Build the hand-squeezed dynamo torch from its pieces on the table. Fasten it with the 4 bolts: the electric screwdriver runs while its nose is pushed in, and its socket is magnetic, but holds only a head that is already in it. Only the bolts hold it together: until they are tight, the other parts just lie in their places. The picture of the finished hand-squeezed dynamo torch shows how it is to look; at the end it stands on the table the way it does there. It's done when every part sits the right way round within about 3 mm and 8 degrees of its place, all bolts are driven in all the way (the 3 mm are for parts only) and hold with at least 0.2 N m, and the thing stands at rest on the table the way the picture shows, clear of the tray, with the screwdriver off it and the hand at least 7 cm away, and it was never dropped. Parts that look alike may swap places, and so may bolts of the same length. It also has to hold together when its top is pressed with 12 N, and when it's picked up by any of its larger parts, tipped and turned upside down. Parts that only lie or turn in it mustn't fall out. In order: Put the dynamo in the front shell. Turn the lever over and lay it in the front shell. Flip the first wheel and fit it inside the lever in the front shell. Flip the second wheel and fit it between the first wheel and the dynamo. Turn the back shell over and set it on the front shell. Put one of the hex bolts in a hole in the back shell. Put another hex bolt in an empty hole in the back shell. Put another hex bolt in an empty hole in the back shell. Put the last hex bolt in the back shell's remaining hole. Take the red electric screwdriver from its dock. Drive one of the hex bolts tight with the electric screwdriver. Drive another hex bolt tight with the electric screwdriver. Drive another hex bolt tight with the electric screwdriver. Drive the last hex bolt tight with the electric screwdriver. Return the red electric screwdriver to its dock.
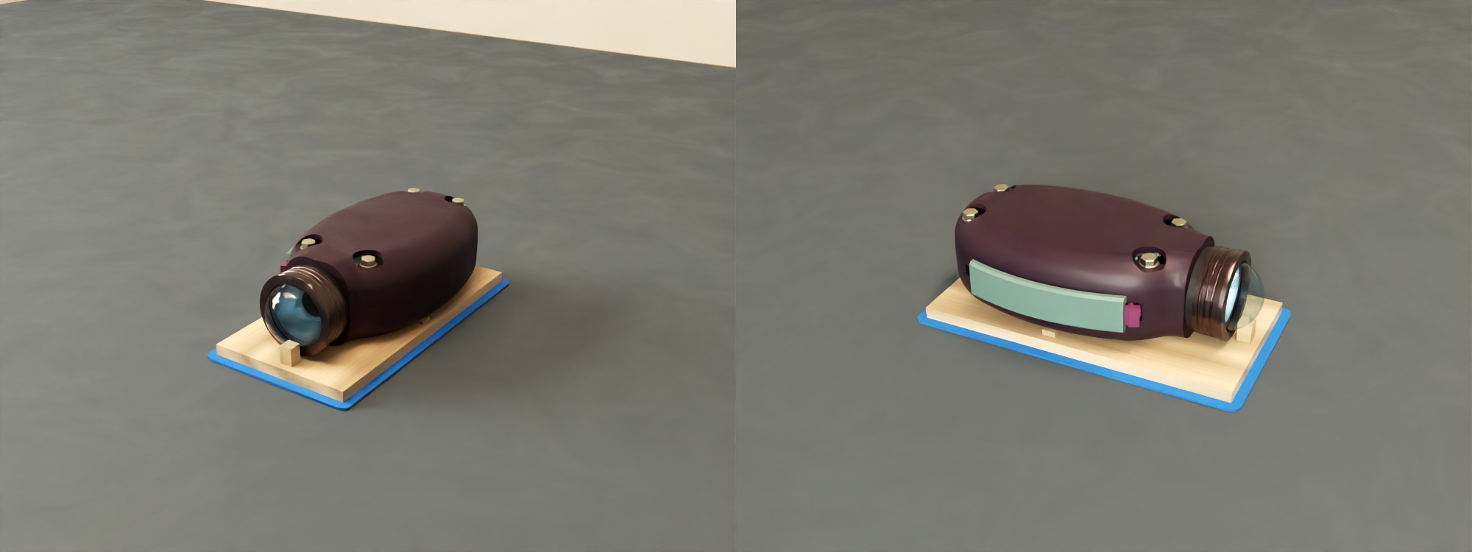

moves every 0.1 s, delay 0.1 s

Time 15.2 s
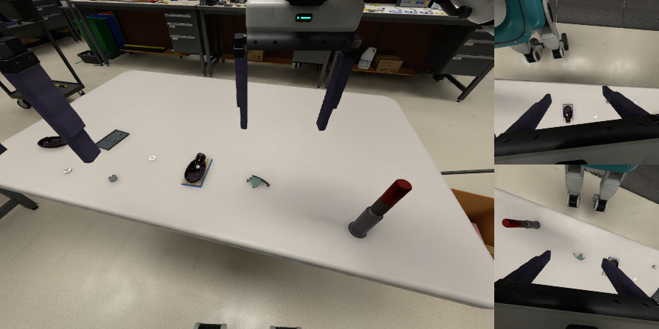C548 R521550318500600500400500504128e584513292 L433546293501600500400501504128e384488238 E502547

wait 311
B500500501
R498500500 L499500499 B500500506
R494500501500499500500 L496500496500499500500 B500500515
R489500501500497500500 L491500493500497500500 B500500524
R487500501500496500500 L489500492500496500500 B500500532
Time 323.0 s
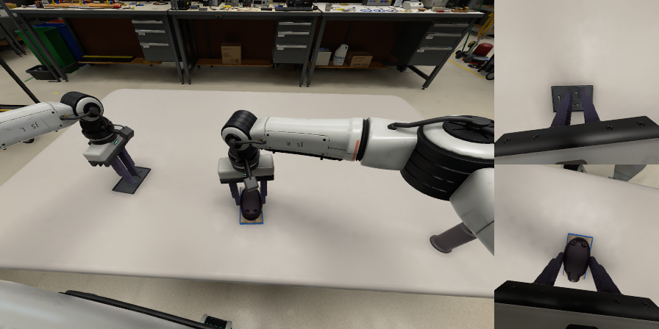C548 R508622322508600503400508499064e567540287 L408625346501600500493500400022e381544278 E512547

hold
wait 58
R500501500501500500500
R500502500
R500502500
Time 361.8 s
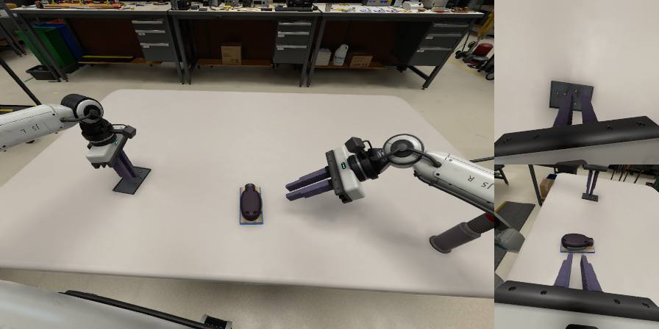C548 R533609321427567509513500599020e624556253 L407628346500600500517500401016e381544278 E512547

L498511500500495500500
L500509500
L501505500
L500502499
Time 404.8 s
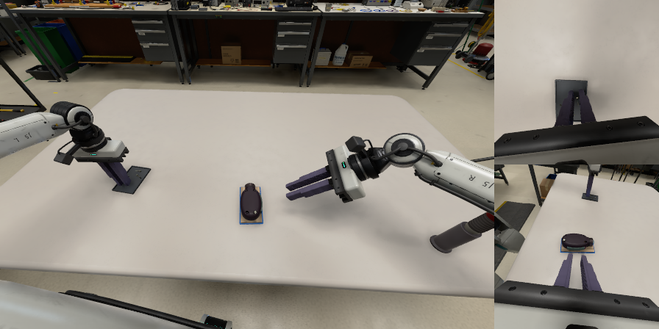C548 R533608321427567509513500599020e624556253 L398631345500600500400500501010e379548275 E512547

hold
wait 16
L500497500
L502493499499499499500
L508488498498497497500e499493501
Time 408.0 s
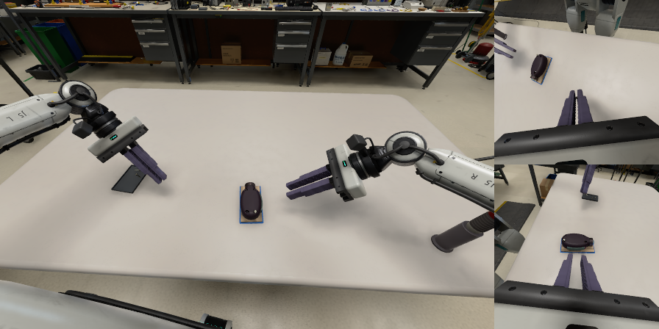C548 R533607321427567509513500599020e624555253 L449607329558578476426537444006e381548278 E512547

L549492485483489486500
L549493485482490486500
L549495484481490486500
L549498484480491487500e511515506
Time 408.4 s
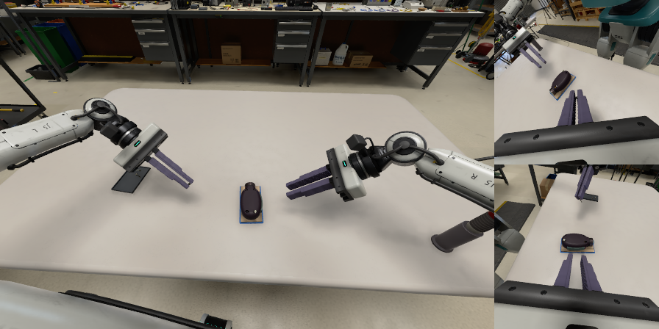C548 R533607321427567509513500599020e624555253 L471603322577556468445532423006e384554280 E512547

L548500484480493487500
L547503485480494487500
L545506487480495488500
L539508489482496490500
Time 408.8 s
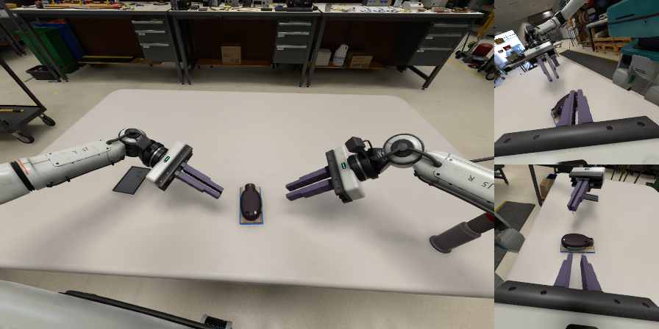C548 R533609321427568509513500599020e624556253 L493604315589528463458515410006e392566283 E512547

L532511490486497492500
L522514493491498495500
L512514496495499497500
L505511498
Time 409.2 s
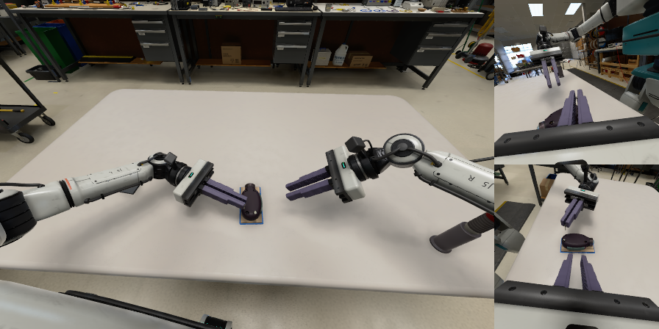C548 R533609321427567509513500599020e624556253 L505609312592511463462502407006e399575284 E512547

L501508500499500500500
hold
hold
hold
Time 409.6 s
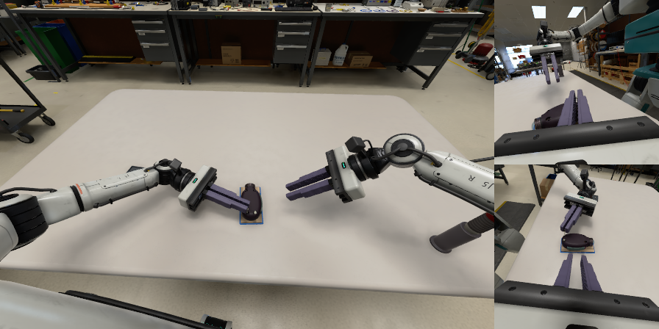C548 R533608321427567509513500599020e624556253 L506612311592510463463501407006e400576284 E512547

hold
L500500500
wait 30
L500501500501500499500
L500503500
L500503500501500499500
L500503500
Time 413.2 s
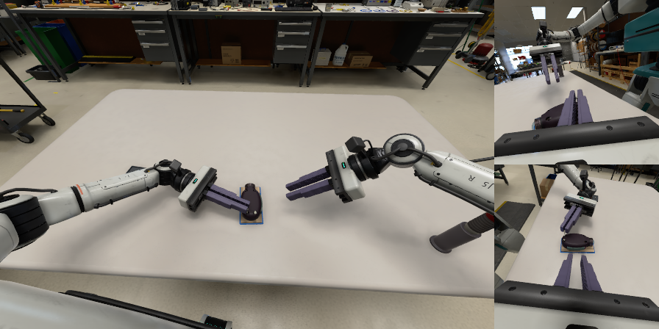C548 R533608321427567509513500599020e624556253 L506613311592510463462502407006e401577283 E512547

hold
hold
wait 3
L499500500
hold
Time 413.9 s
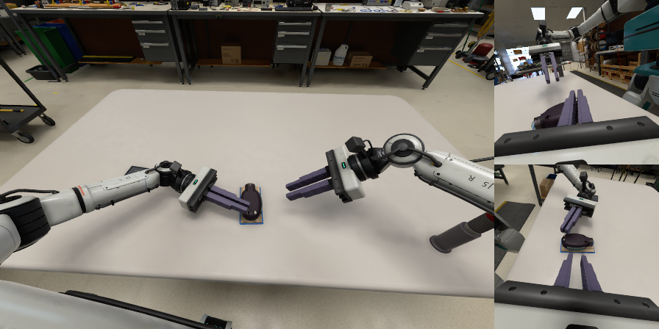C548 R533608321427567509513500599020e624556253 L506613311592510463463503407006e401577283 E512547

L500500500
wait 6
L500501500
hold
hold
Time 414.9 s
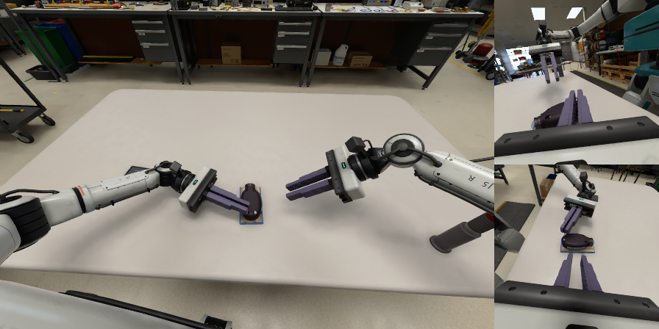C548 R533608321427567509513500599020e624556253 L506614311592509463462503407006e401577283 E512547

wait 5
L500501500
L500502500
hold
hold
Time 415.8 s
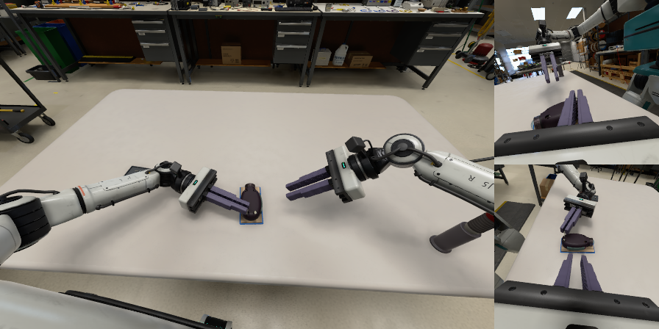C548 R533608321427567509513500599020e624556253 L506614311592510463462502407006e401577283 E512547

hold
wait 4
L500501500
L500503500
L500504500
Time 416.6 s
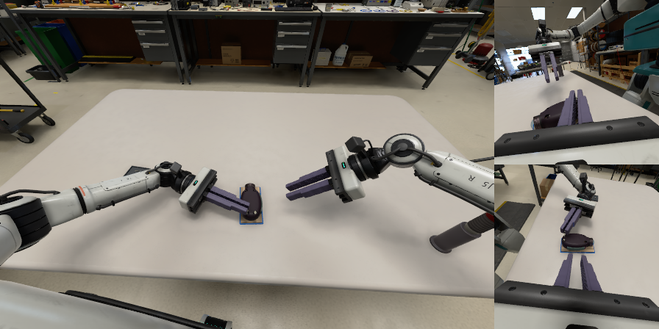C548 R533608321427567509513500599020e624556253 L506615311592510463462503407006e401578283 E512547

L500504501
L500504501
L501504501
hold
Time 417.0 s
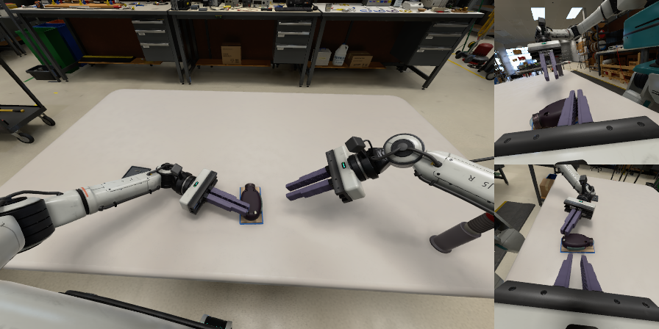C548 R533608321427567509513500599020e624556253 L506616311592509463462502407006e402579283 E512547

hold
hold
L500500501
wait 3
L500500501500499500514
L500500501500499500505
hold
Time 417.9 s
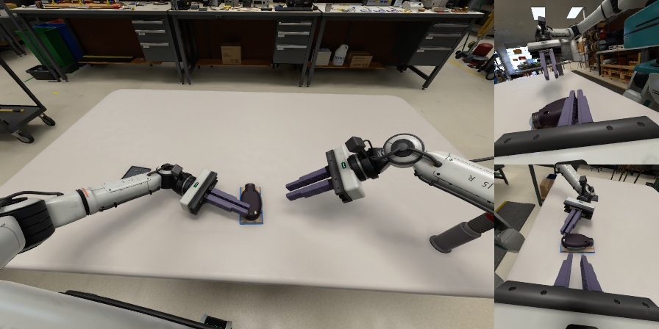C548 R533608321427567509513500599020e624556253 L506617311592510463463502407006e402579283 E512547

hold
hold
L500500499
hold
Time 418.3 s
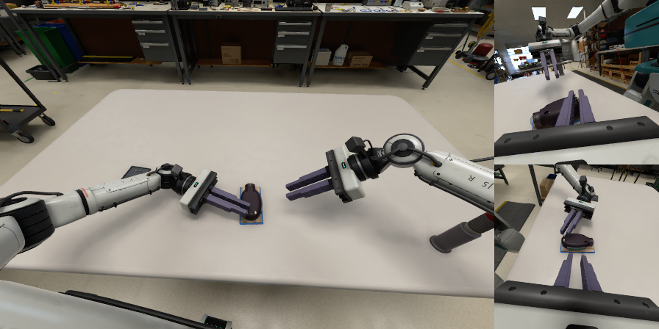C548 R533608321427567509513500599020e624556253 L506616312593510463463502407011e402578283 E512547

hold
hold
hold
hold
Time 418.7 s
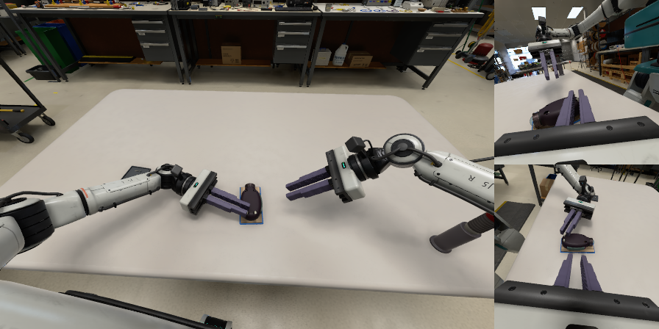C548 R533608321427567509513500599020e624556253 L506616311593510463463502407011e402578283 E512547

hold
hold
hold
hold
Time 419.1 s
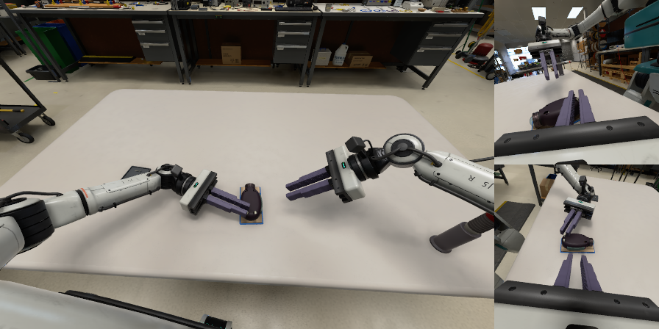C548 R533608321427567509513500599020e624556253 L506617311593510463463502407011e402578283 E512547

hold
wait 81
L499498500e498495503
L497496501
L495494503500500501500
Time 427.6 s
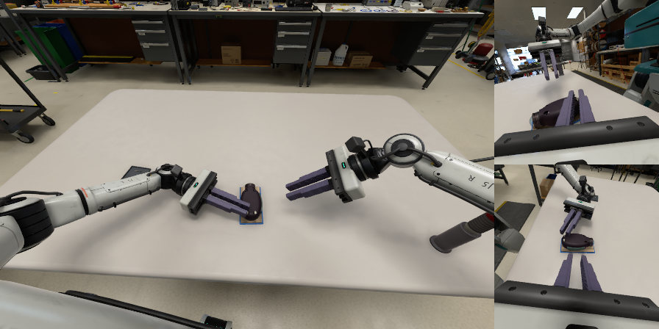C548 R533608321427567509513500599020e624556253 L505616311593509463463502407011e401577284 E512547

L492492503498500502511
L487490505495499505500
L484489507492499509500
L481490509489498513500
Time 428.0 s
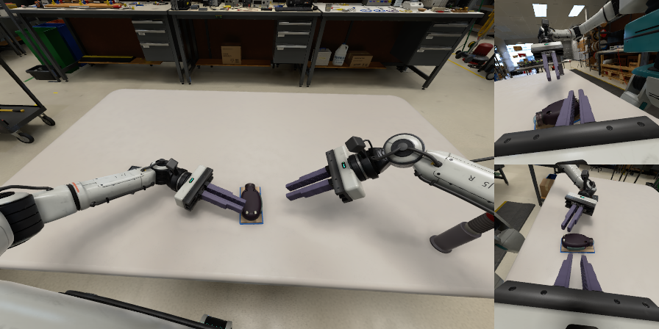C548 R533608321427567509513500599020e624556253 L501612313592513464464495407022e397572284 E512547

L479491509487496515500
L476492510485495517500
L475492511484494519500
L475493511484493520500
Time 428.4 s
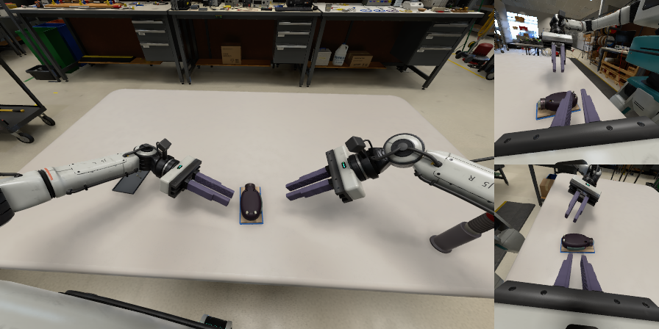C548 R533608321427567509513500599020e624556253 L491608318589528465475468409022e391562284 E512547

L475495510484492519500
L475496510485491518500
L476497511485490518500
L475497511485489518500
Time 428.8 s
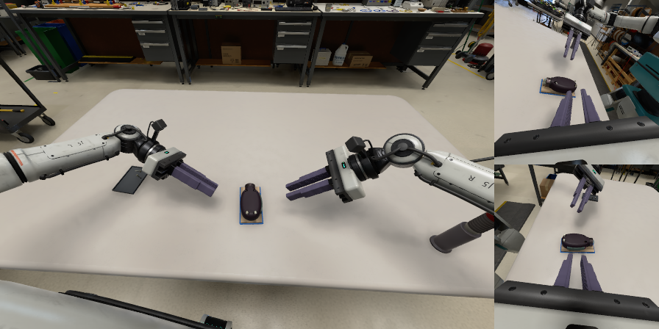C548 R533608321427567509513500599020e624556253 L480606323583545468500443418022e387553283 E512547

L474498511486488518500
L474500511486487518500
L474500511487486518500
L475500511488486517500
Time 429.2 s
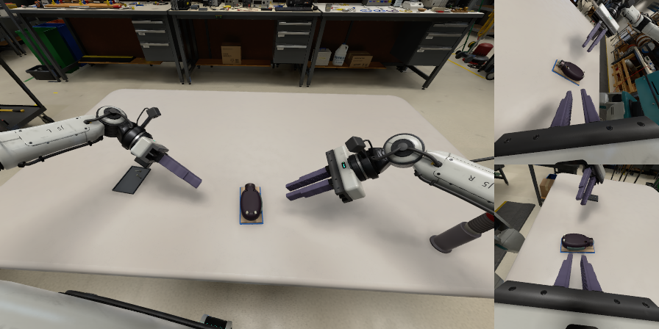C548 R533608321427567509513500599020e624556253 L469606328574561471532431435022e384547282 E512547

L475500510489486516500
L474502510489485517500
L474503511489483517500
L475502511490483516500
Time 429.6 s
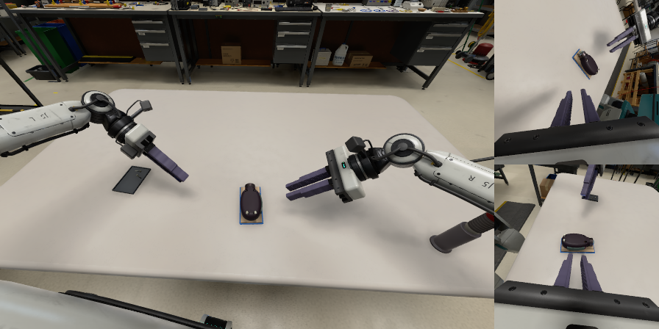C548 R533608321427567509513500599020e624556253 L457607333563574476562434458022e383543282 E512547

L475503511491483516500
L474503512492482516500e499489500
L473503512493481515500
L473504511494480515500
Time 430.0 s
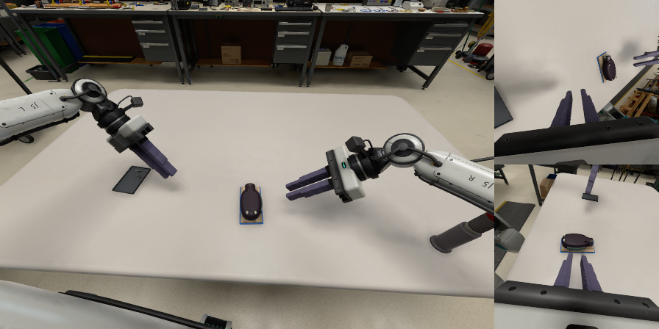C548 R533608321427567509513500599020e624555253 L445608338550585481584448487022e383539282 E512547

L473505511494479516500
L474505511495479515500
L475506510496480513500
L473507511497479513500
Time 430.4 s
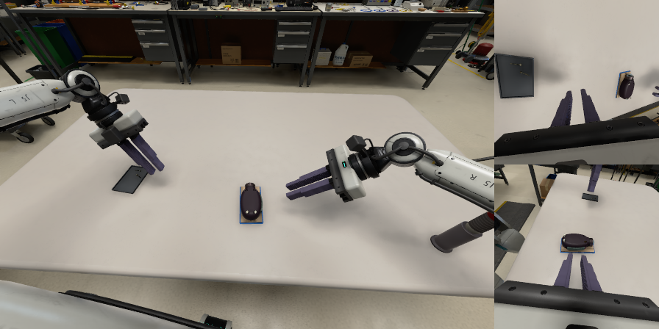C548 R533608321427567509513500599020e624555253 L433610343535593486593468520022e383537282 E512547

L472508512498478514500
L473509512499478514500
L473510511500477513500
L473511511501478512500
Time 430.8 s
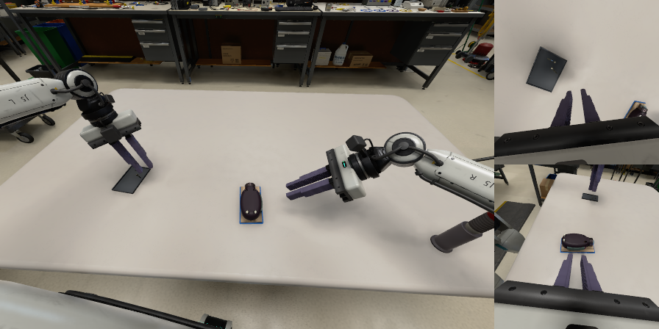C548 R533608321427567509513500599020e624555253 L421614348519598493585488551022e383536282 E512547

L475511510501479511500
L478513510502482510500
L482515509502485508500
L488515505501489506500
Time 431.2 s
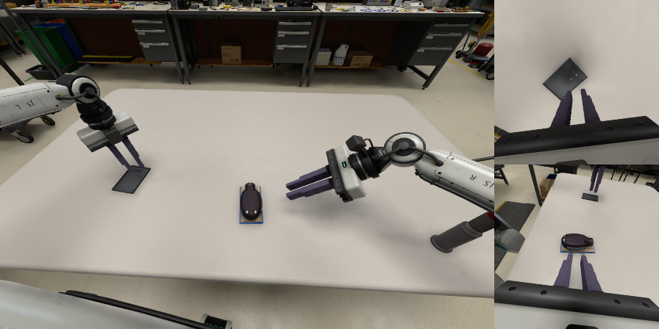C548 R533608321427567509513500599020e624555253 L410619353504600498567499575022e384537283 E512547

L493514503501494504500
L497511501
L499507500
L500503500
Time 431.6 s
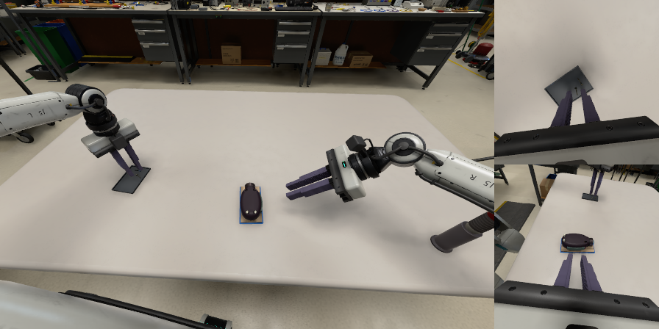C548 R533608321427567509513500599020e624555253 L407625354500600499560501580022e385538284 E512547

hold
hold
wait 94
L500499500500501500500
L500497500500504500500
